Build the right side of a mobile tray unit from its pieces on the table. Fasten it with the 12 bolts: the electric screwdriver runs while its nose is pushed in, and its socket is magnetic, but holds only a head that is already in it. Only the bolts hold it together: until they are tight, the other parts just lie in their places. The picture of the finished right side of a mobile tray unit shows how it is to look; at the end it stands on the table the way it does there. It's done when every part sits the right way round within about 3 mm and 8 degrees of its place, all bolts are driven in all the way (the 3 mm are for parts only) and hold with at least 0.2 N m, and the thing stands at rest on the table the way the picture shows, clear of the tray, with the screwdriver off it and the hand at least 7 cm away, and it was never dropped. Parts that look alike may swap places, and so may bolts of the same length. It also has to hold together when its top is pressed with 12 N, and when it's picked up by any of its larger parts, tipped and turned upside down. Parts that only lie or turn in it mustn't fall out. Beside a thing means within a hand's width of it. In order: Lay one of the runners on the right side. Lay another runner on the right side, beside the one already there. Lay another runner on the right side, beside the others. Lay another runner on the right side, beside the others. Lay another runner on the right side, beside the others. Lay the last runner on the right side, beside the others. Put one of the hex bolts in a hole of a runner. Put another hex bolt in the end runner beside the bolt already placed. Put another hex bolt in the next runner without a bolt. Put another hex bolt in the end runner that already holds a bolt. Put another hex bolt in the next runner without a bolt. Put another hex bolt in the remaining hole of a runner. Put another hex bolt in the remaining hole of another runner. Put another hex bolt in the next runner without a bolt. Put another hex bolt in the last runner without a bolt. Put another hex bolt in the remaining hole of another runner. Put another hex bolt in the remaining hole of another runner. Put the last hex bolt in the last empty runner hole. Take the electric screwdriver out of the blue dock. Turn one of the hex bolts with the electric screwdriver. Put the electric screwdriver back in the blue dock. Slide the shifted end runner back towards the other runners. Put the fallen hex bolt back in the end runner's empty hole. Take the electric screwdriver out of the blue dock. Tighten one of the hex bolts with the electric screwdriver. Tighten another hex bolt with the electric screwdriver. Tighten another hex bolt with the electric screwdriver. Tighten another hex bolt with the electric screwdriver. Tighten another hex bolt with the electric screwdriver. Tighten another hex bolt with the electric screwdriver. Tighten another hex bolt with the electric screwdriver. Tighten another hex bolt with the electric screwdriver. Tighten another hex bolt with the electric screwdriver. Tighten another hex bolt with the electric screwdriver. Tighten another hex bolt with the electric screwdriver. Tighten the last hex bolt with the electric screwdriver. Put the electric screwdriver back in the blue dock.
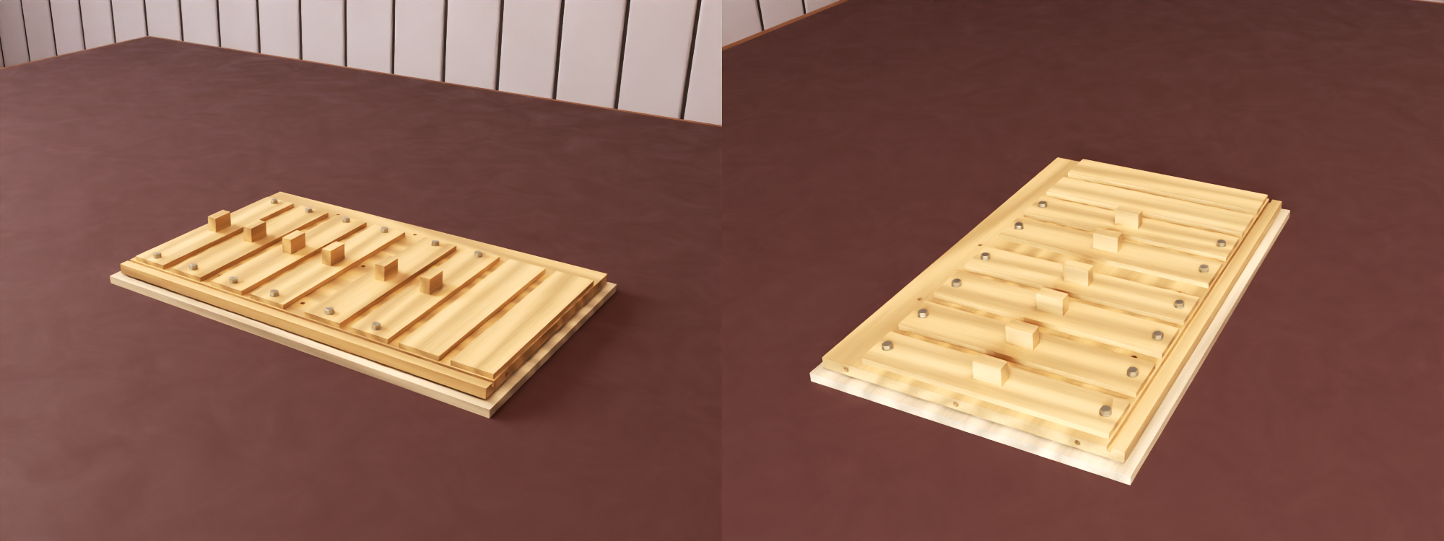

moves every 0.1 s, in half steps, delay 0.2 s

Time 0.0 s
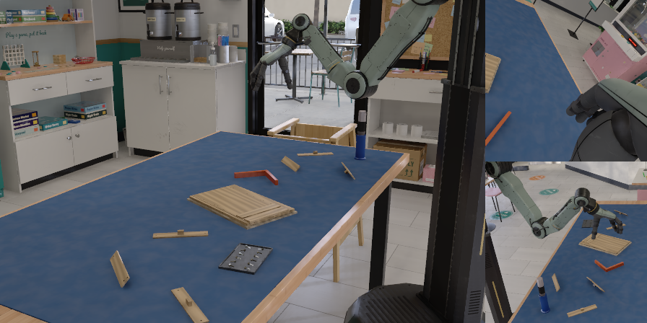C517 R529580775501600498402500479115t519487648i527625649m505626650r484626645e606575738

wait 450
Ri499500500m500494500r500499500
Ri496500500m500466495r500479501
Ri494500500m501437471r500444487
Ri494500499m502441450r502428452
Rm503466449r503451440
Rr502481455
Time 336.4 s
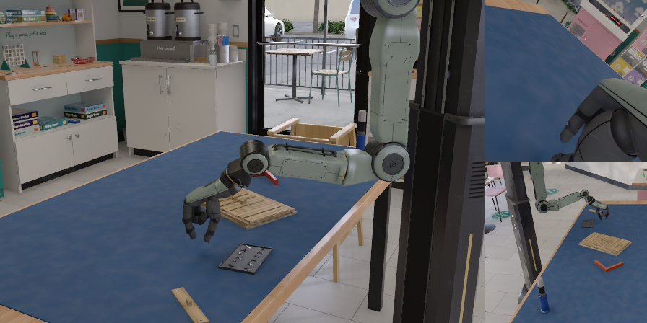C517 R469649575490600500405491531008t519537649i521576650m508553590r487548579e590600582

R496498395498472501500
R498498394498472501500
R501500395498472501500
R501500395498472501500
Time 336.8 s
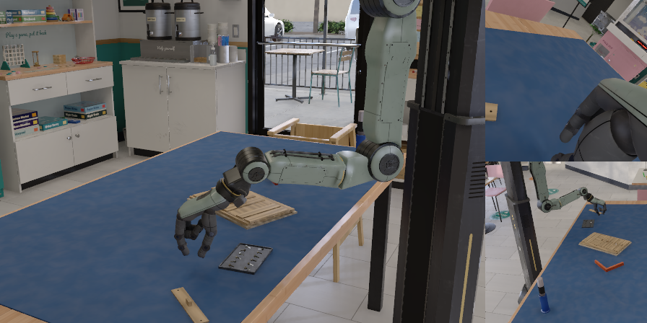C517 R467649552490599498401490511008t519537649i521576650m508553590r487548579e586600582

R501500395496470500500
R502500397496470500500
R503500410498472501500
R503502423498476501500
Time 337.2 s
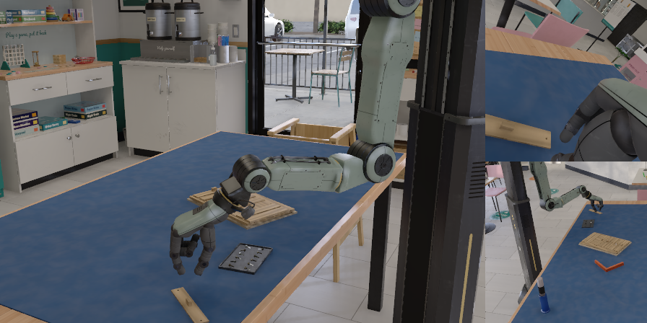C517 R467649528490599495401490489008t519537649i521576650m508553590r487548579e580600579

R502502444498482501500
R502500462498488501500
R502500481
R499500494497498499500
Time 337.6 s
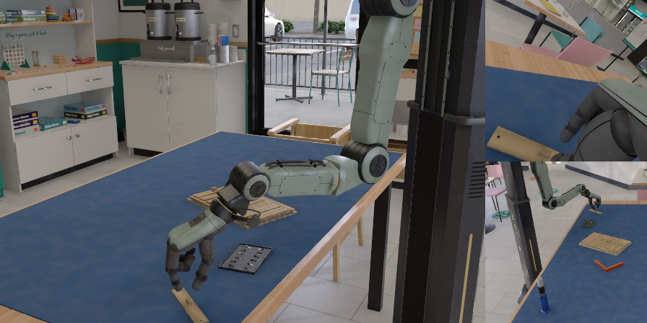C517 R468649513490599494404489473008t519537649i521576650m508553590r487548579e574599575

hold
hold
hold
hold
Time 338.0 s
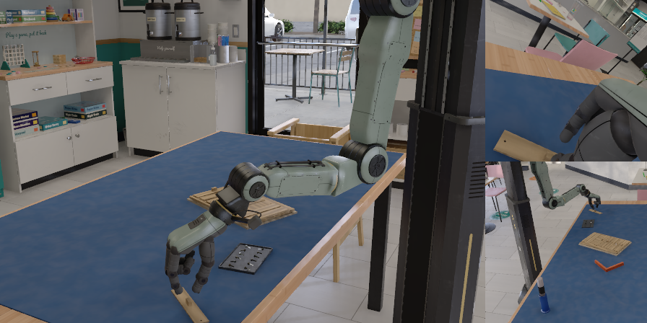C517 R468650511491599493405489472008t519537649i521576650m508553590r487548579e574599574

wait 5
R501508502
R503518501
R503526501
R503526501
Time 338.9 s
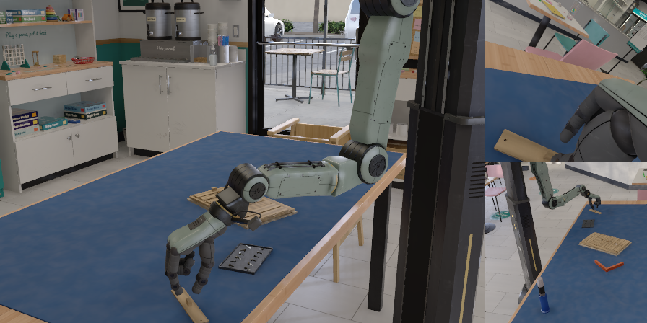C517 R468651511491599493405489472008t519537649i521576650m508553590r487548579e574599574

R500520500
R500514500t500504500i500498500
Rt500507500i500495500
hold
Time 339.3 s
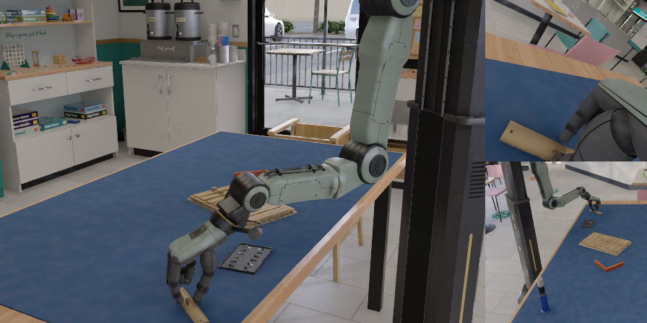C517 R468656511491599493405489472008t519537649i521576650m508553590r487548579e574599574

Rt500506500i501495500
Rt500506500i501495500
Rt500506500i501495500
Rt500504499i500496499
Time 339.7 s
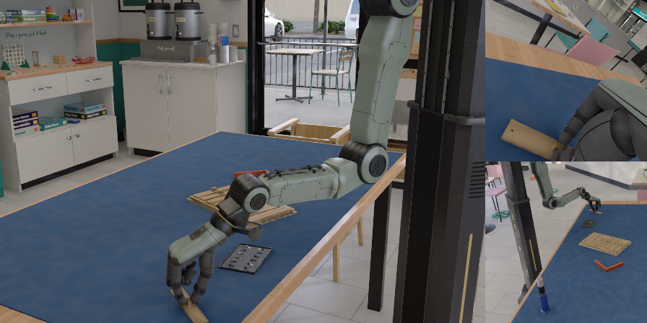C517 R468656511491599493405489472000t519545649i521570650m508553590r487548579e574599574

Rt501511496i501490496m500499497r500501498
Rt502517493i503484493m500499496r500500496
Rt502518493i503483493
Rt502519493i503482494m500500496r500500496
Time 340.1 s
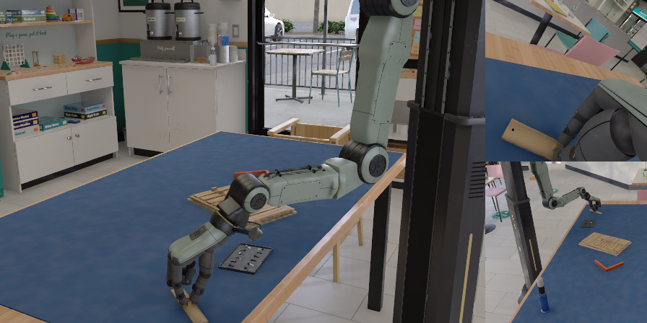C517 R468656511491599493405489472000t519546649i522568650m508552588r487549578e574599574

Rm500500496r500500497
Rm500500496r500500497
Ri503483493m500500496r500501497
Rm500500496r500501497
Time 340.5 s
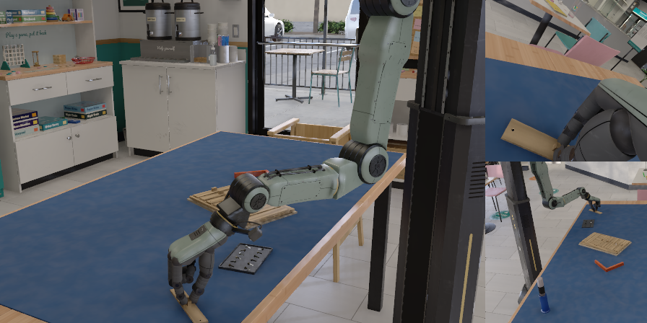C517 R468656511491599493405489472000t519546649i522567650m508552583r487548573e574599574

Rm500500496r500501497
Rr500501497
Rm500501498
Rr500502498
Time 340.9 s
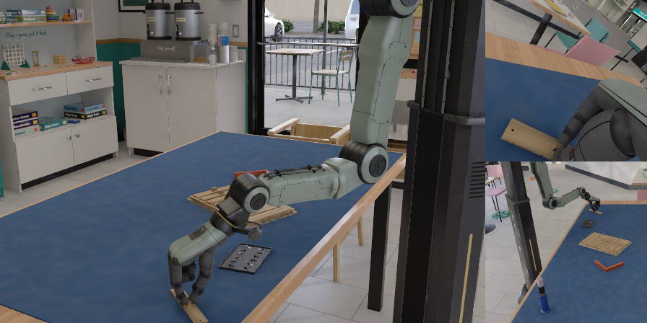C517 R468656511491599493405489472000t519546649i522567650m508552578r487549570e574599574

Rm500501498
Rm500501499
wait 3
R500496500
R500490500
R500484509500502500500
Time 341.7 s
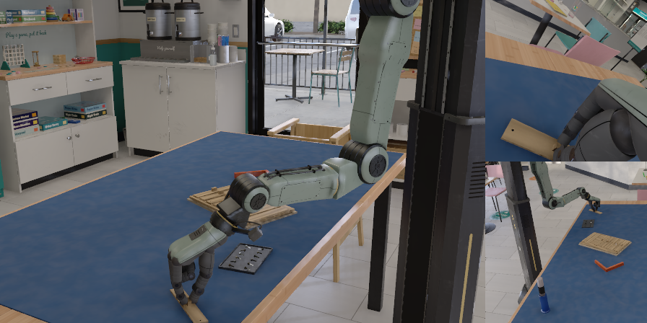C517 R468656511491599493405489472000t519546649i522567650m508554576r487552567e574599574

R499478521500506500500
R500476538502512499500
R501480557502518499500
R500486578500524500500
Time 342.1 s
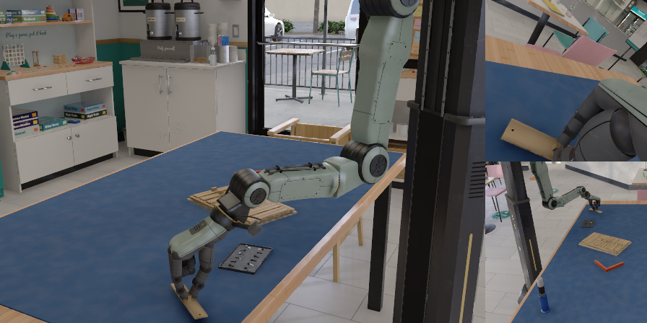C517 R468653514491599493404489474000t519546649i522567650m508554576r487552567e575599575

R498494594500528500500
R501498599501530497500
R502498597501530497500
R503496594502528499500
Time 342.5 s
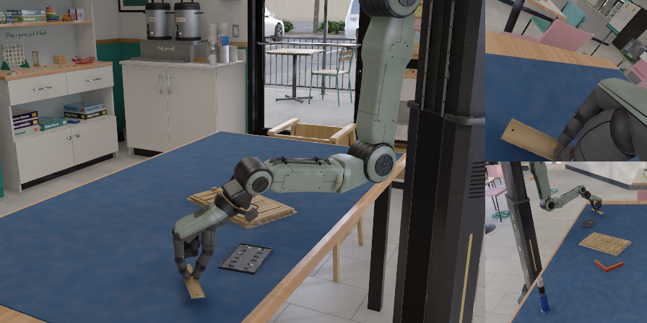C517 R469650530490599494401489491000t519546649i522567650m508554576r487552567e581600579

R502496597502528499500
R505498599502528499500
R510498599502528499500
R513498600502526499500
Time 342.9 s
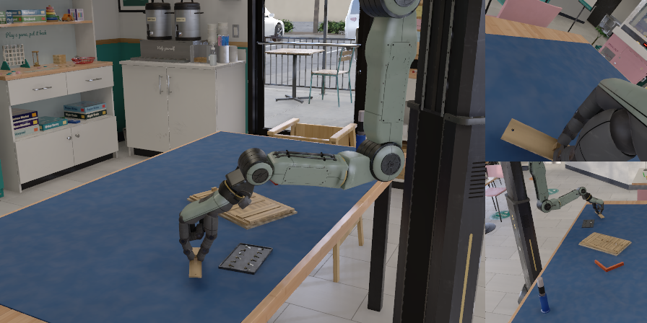C517 R470649552490599496401491513000t519546649i522567650m508554576r487552567e587600582

R513498602504526498500
R517498600504526498500
R522502598502526499500
R524500597502526499500
